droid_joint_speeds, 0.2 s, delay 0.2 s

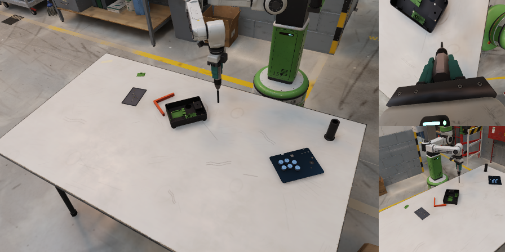R joints 75 95 -91 111 -86 87 126, 713 -133 1046, 0 0 -100, -100 0 0, 33. Torso joints 452. Base. Camera 1725 373 1897, -56 -39 -73, -49 87 -9

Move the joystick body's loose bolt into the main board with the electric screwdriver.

[0.16, -0.01, 0.03, -0.31, 0.02, 0.04, -0.27, 1.00, -0.033, 0.000, 0.000, 0.00]
